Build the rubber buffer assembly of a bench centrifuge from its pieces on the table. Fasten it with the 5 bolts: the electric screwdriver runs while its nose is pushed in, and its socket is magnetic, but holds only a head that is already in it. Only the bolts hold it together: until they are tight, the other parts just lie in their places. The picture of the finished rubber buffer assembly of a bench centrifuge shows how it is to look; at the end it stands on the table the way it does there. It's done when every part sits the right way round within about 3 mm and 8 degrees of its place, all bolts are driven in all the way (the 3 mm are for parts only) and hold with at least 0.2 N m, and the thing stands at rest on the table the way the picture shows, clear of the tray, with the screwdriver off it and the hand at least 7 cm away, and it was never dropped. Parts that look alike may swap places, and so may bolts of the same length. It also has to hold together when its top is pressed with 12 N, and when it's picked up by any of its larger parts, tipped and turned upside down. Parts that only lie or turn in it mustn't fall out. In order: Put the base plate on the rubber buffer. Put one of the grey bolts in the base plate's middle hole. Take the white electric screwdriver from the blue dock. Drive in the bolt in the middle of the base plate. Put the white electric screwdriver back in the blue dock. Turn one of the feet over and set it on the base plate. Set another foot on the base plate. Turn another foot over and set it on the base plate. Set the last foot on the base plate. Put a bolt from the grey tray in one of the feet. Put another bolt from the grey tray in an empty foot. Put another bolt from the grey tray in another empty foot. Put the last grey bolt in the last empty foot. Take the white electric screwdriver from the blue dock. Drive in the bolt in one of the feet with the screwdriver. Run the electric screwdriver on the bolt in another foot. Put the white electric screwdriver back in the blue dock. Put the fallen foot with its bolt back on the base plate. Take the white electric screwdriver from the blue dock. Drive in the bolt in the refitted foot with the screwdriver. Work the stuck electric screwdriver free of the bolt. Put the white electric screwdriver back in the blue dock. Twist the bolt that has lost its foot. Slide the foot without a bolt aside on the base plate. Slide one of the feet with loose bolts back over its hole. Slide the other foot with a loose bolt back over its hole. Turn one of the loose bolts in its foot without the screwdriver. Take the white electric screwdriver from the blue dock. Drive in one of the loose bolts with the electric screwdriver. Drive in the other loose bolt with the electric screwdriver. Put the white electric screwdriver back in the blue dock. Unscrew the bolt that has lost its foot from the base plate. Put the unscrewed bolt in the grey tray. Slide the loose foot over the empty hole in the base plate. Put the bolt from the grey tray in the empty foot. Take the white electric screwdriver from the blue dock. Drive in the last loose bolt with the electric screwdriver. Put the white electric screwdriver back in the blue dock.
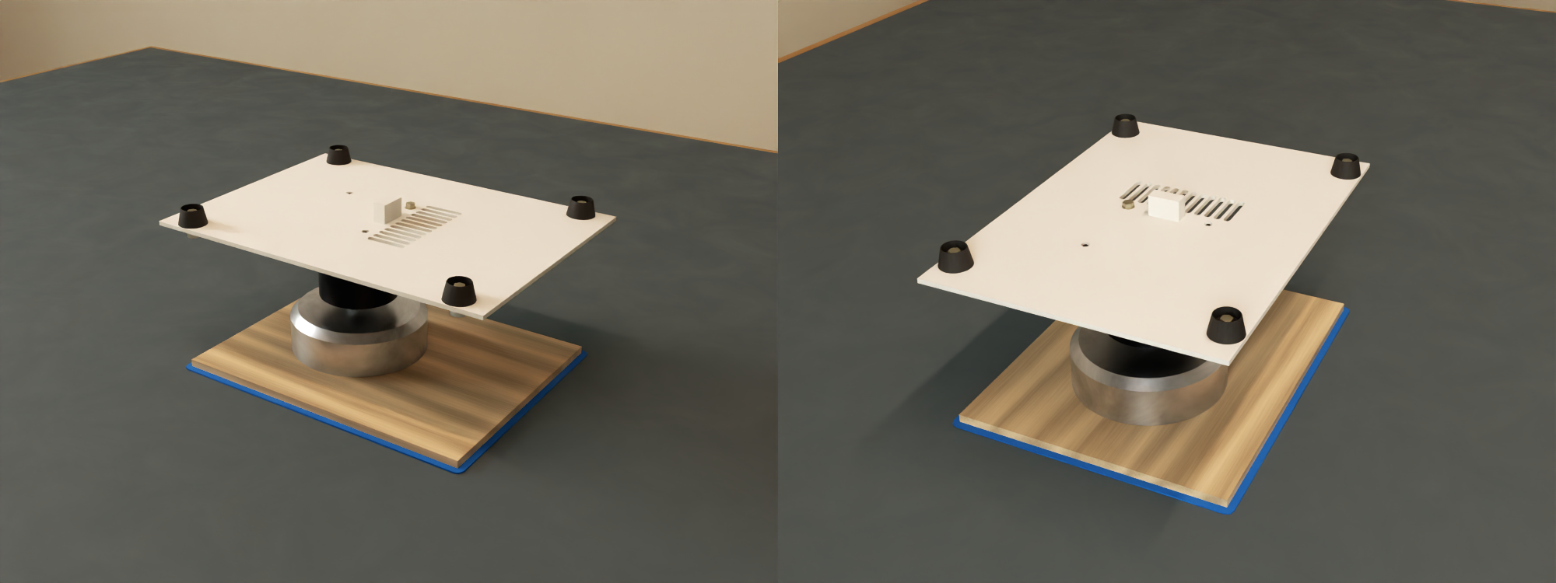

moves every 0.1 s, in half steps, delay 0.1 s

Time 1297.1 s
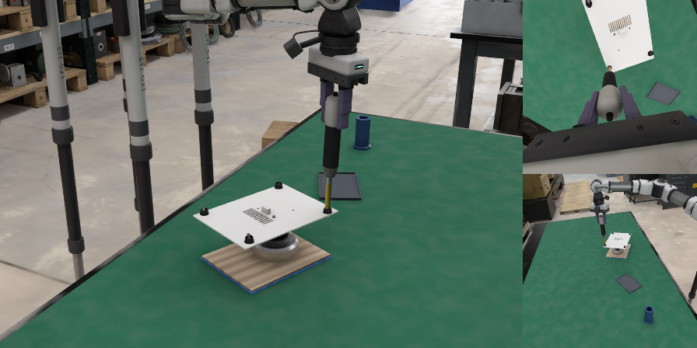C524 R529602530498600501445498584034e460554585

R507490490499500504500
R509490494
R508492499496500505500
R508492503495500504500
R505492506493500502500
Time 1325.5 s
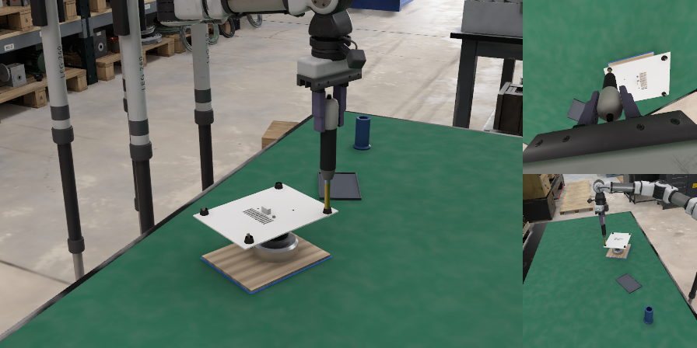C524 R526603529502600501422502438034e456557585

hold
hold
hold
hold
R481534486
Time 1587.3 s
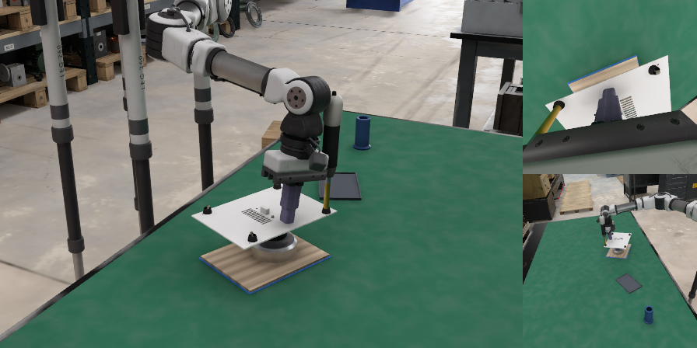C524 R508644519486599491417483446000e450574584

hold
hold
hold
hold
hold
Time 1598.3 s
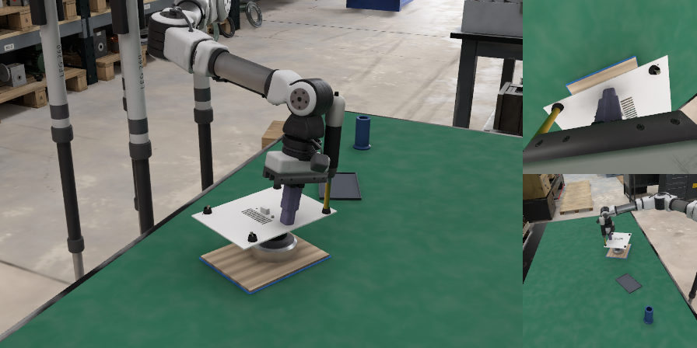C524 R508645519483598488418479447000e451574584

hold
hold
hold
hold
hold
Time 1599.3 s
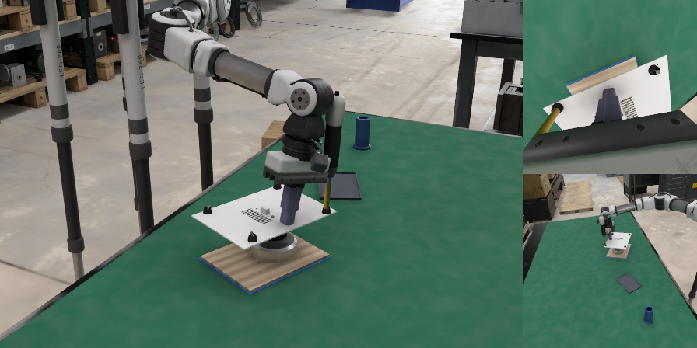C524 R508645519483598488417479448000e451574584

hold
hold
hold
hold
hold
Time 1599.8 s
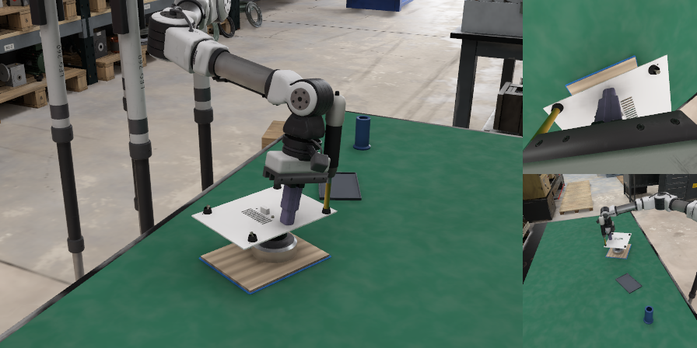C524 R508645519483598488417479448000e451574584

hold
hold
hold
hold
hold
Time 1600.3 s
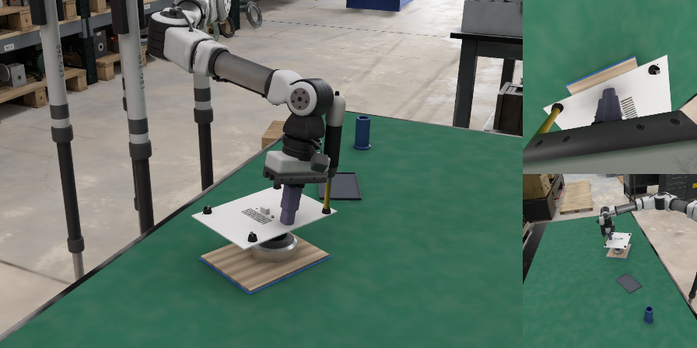C524 R508645519483598488417479448000e451574584

R494548501496498512500
R494548501495498514500
R493548500494498515500
R493548500492500517500
R493548500492500517500
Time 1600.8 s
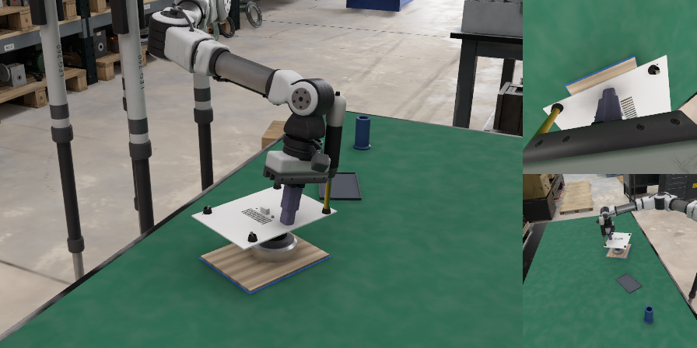C524 R508645519482598487418478448000e451574584

R493548500491498518500
hold
R493548500490498520500
R493548500492498517500
R493548500
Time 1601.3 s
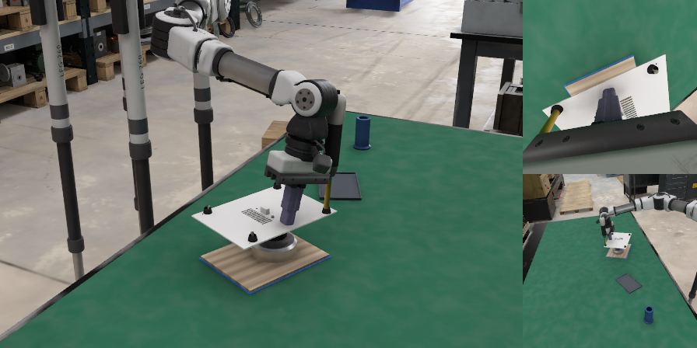C524 R508645519478597487418474449000e453573584

hold
hold
hold
hold
hold
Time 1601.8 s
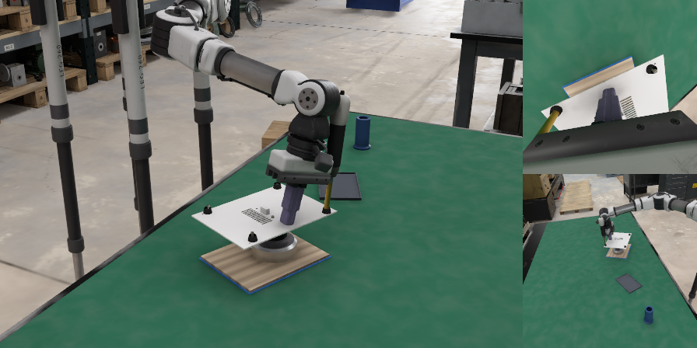C524 R508645519478596485418473449000e453573584

hold
hold
hold
hold
hold
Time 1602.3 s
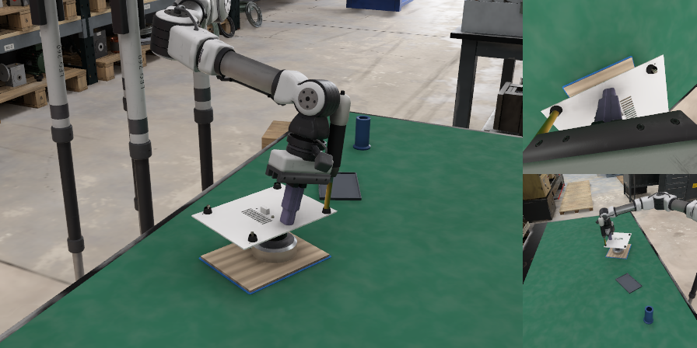C524 R508645519478596485418473449000e453573584

hold
hold
hold
hold
hold
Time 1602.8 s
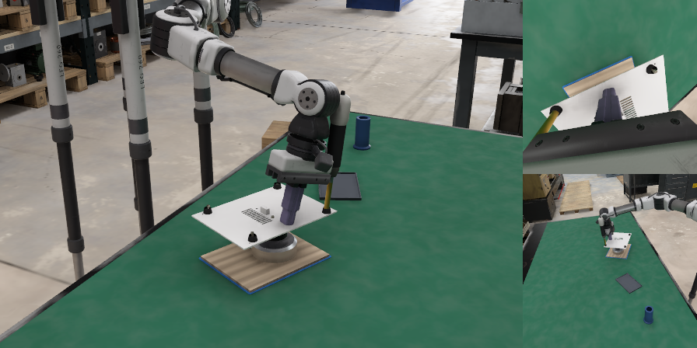C524 R508645519478596485418473449000e453573584

hold
hold
hold
hold
hold
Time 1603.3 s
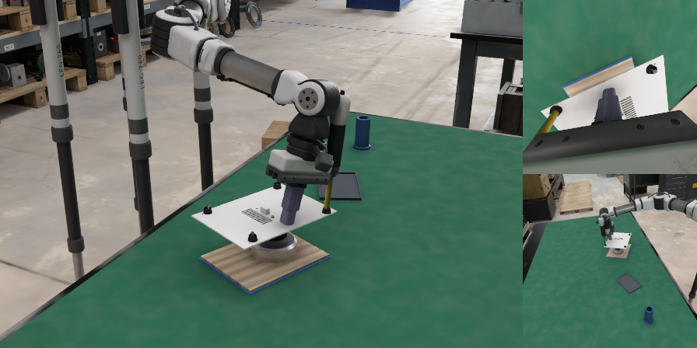C524 R508645519478596485419473449000e453573584

hold
hold
hold
hold
hold
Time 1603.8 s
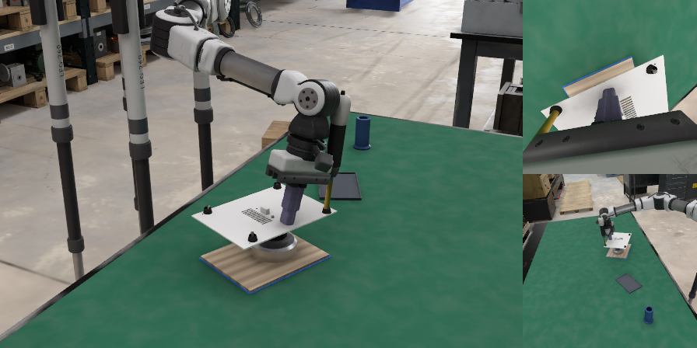C524 R508645519478596485419473448000e453573584

hold
hold
hold
hold
hold
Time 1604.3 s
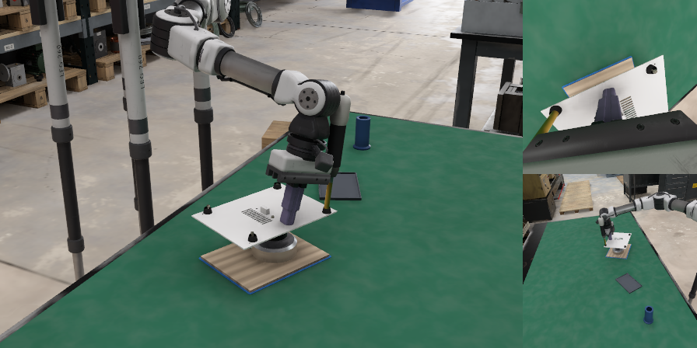C524 R508645519478596485419473449000e453573584

hold
hold
hold
hold
hold
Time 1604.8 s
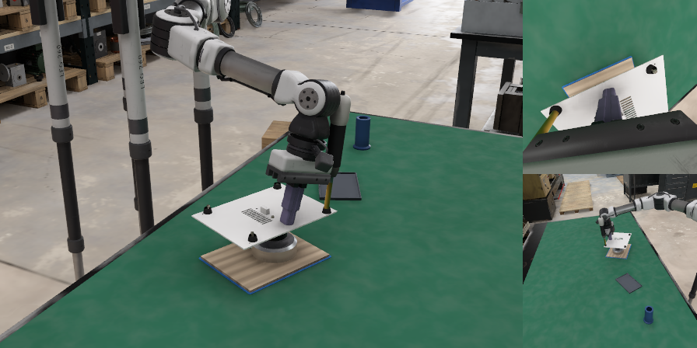C524 R508645519478596485419473448000e453573584

hold
hold
hold
hold
hold
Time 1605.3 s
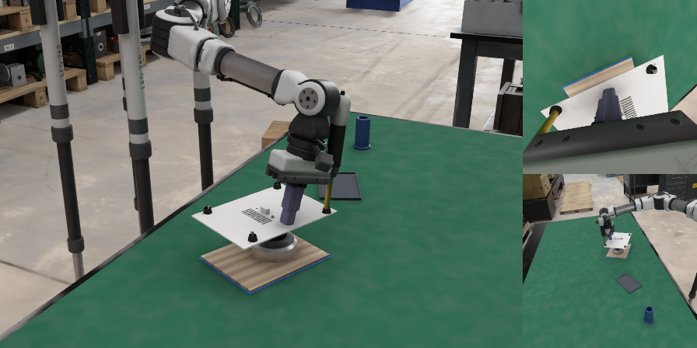C524 R508645519478596485419473448000e453573584

hold
hold
hold
hold
hold
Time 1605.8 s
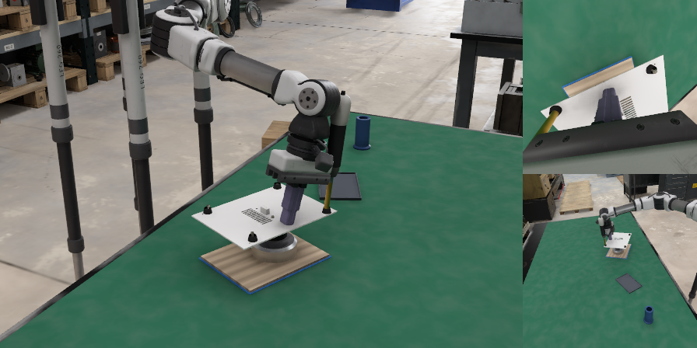C524 R508645519478596485419473448000e453573584

hold
hold
hold
hold
hold
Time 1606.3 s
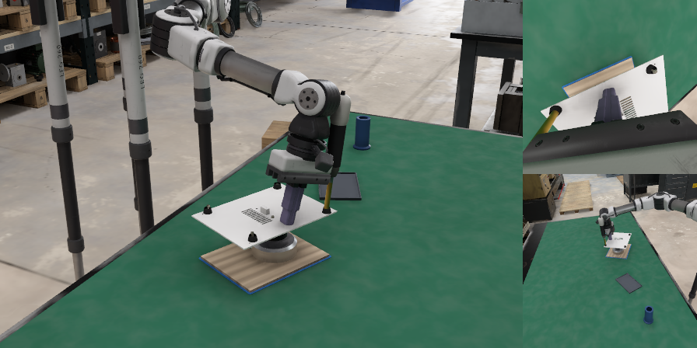C524 R508645519478596485419473448000e453573584

hold
hold
hold
hold
hold
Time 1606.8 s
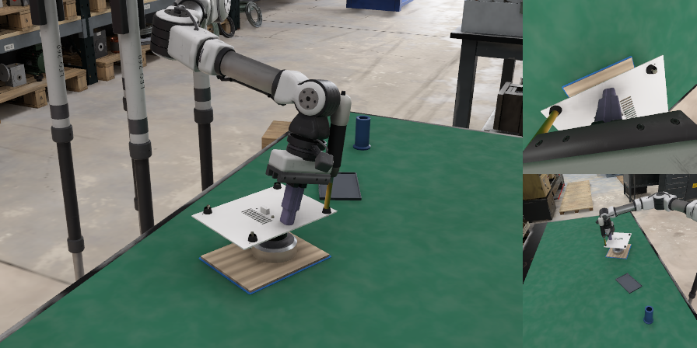C524 R508645519478596485419473448000e453573584

hold
hold
hold
hold
hold
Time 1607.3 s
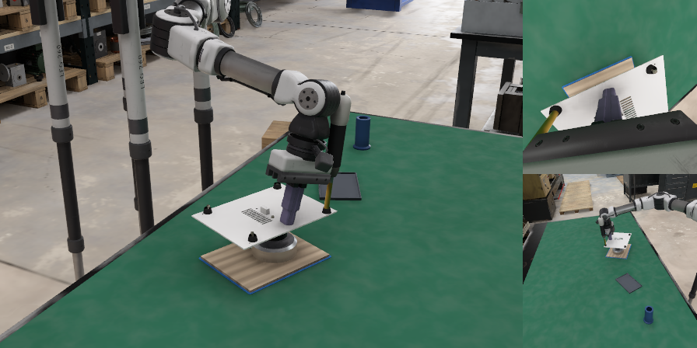C524 R507645519478596485419473448000e453573584

hold
hold
hold
hold
hold
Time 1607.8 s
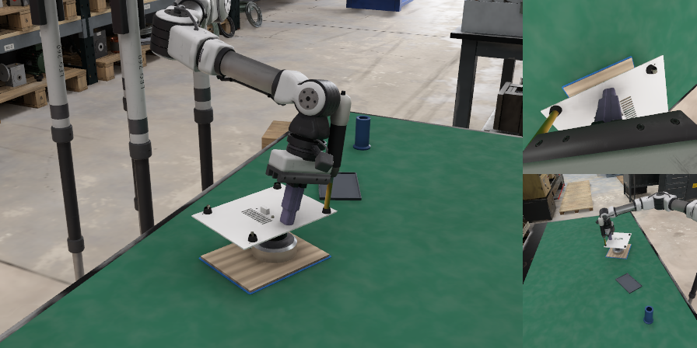C524 R507645519478596485419473448000e453573584

hold
hold
hold
hold
hold
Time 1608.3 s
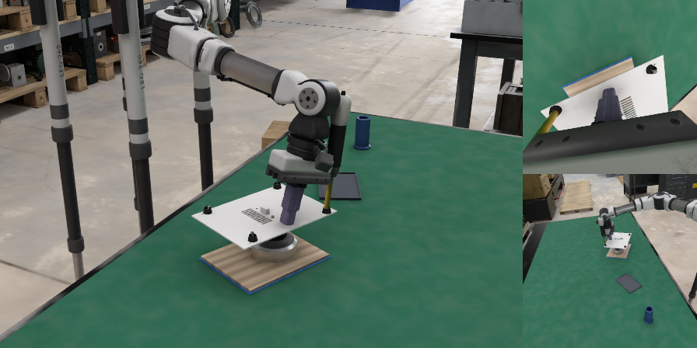C524 R507645519478596485419473448000e453573584

hold
hold
hold
hold
hold
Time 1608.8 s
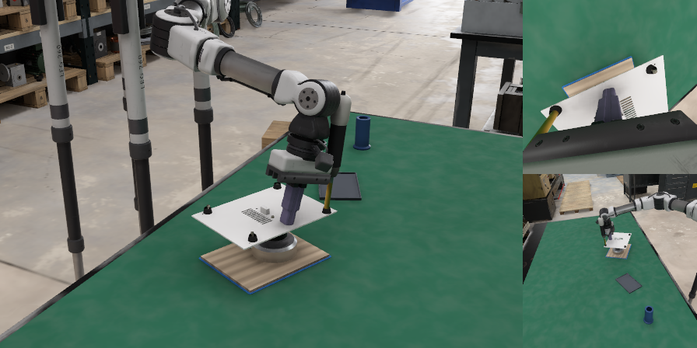C524 R507645519478596485419473448000e453573584

hold
hold
hold
hold
hold
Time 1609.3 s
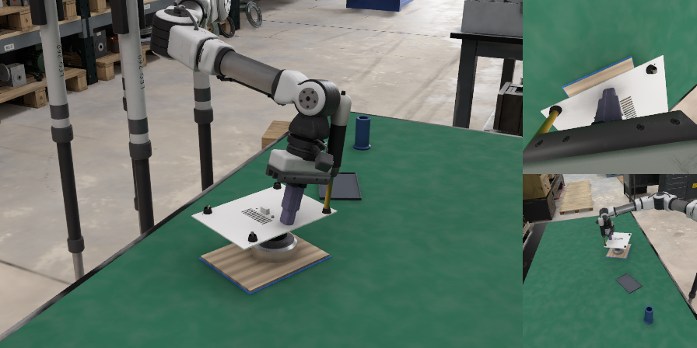C524 R507645519478596484419473448000e453573584

hold
hold
hold
hold
hold
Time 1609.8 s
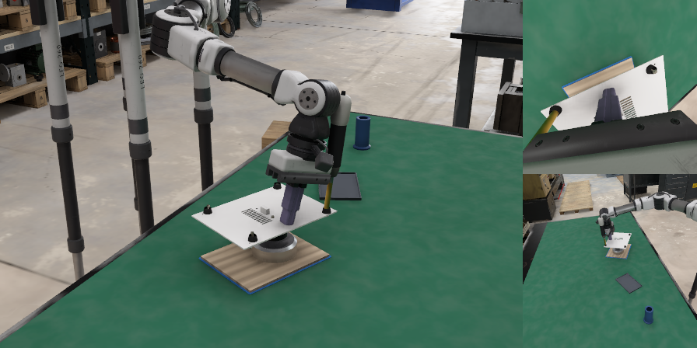C524 R507645519478596484419473448000e453573584

hold
hold
hold
hold
hold
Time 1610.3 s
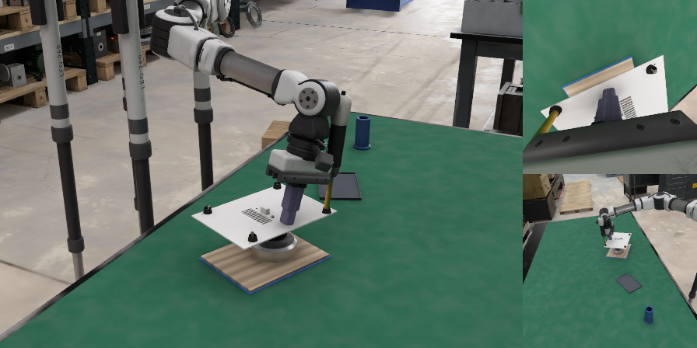C524 R507645519478596484419473448000e453573584

hold
hold
hold
hold
hold
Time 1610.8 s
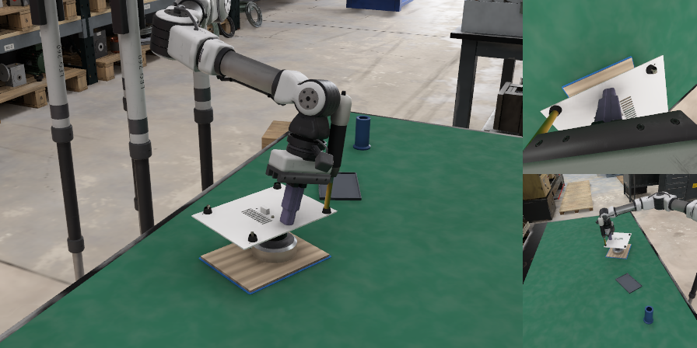C524 R507645519477596484419473448000e453573584

hold
hold
hold
hold
hold
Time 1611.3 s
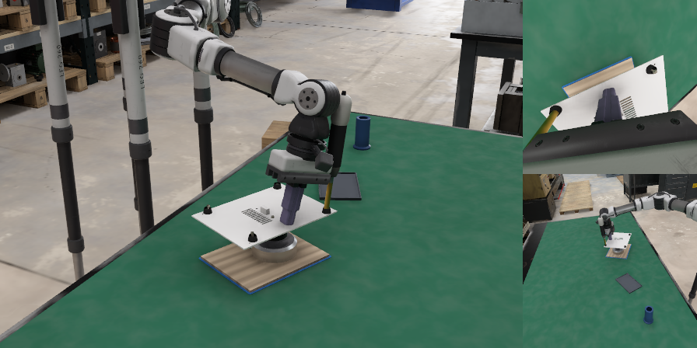C524 R507645519478596484419473448000e453573584

hold
hold
hold
hold
hold
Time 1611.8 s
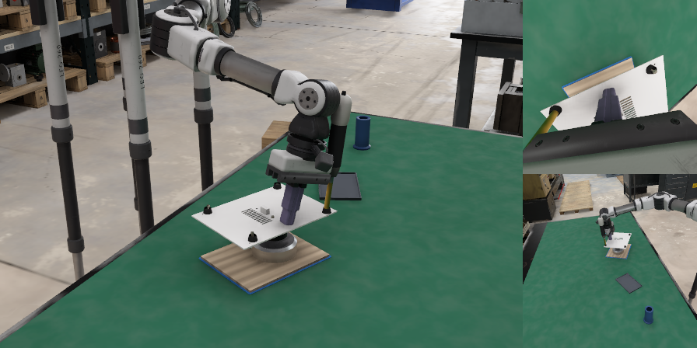C524 R507645519478596484419473448000e453573584

hold
hold
hold
hold
hold
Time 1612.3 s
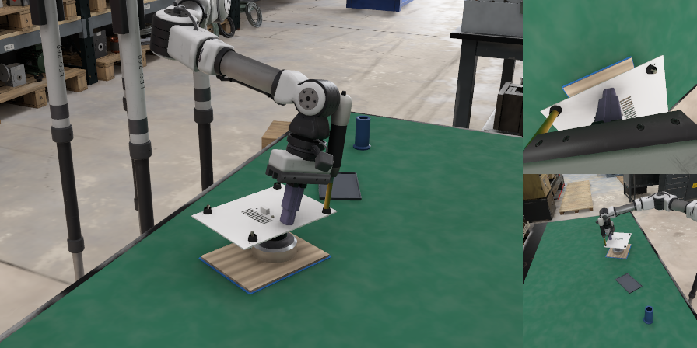C524 R507645519478596484419473448000e453573584

hold
hold
hold
hold
hold
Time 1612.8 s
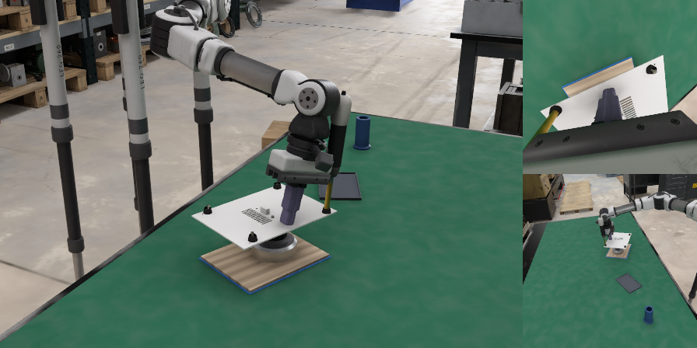C524 R507645519478596484419473448000e453573584

hold
hold
hold
hold
hold
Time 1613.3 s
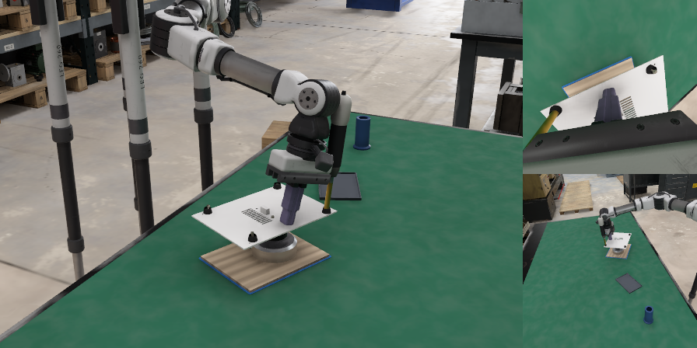C524 R507645519478596484419473448000e453573584

hold
hold
hold
hold
hold
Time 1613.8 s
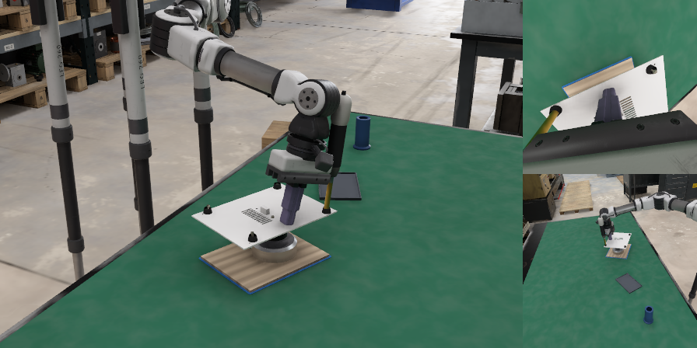C524 R507645519478596484419473448000e453573584

hold
hold
hold
hold
hold
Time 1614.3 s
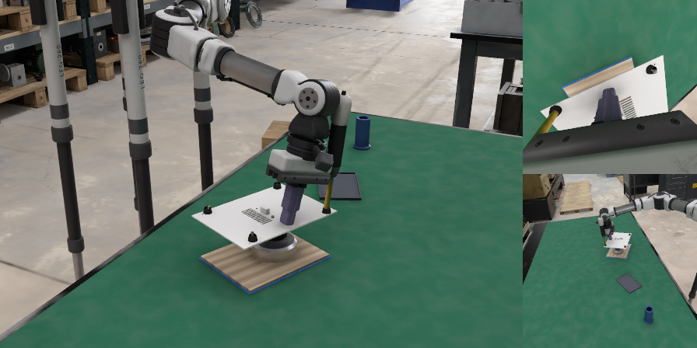C524 R507645519478596484419473448000e453573584

hold
hold
hold
hold
hold
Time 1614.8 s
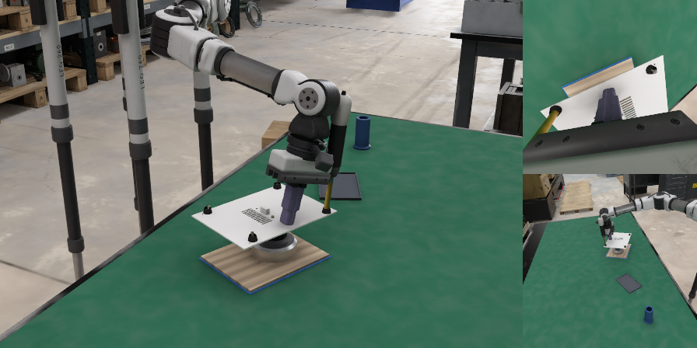C524 R507645519478596484419473448000e453573584

R494548501496500512500
hold
R493548502496500512500
hold
R492548501
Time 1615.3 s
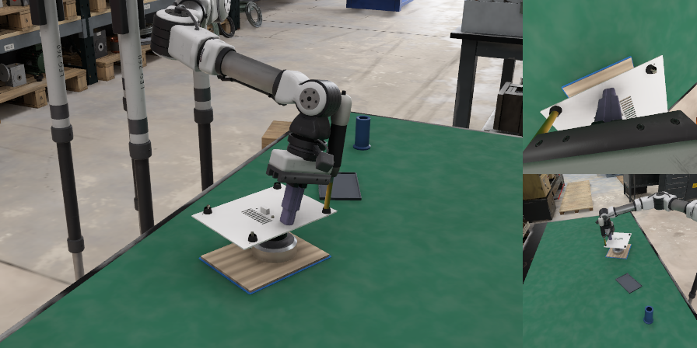C524 R507645519477596484419472448000e453573584

R492548501495500514500
hold
hold
hold
hold
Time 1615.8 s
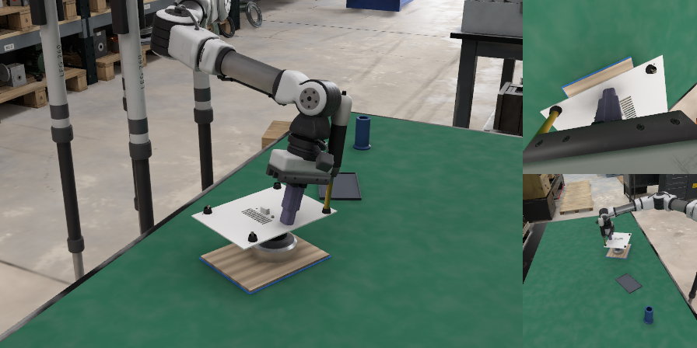C524 R507645519477596484419471449000e453573584

hold
R492548501495498514500
hold
hold
hold
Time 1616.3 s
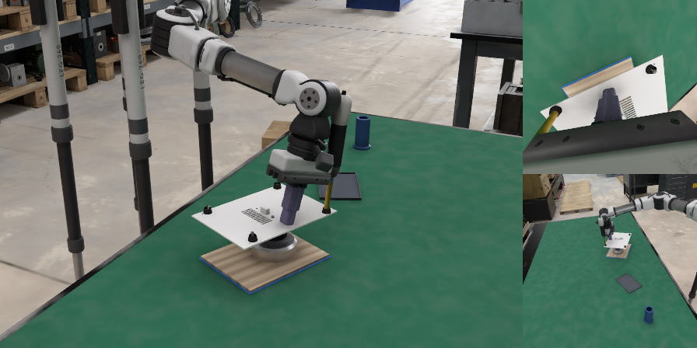C524 R507645519477596484419472449000e453573584

hold
hold
hold
hold
hold
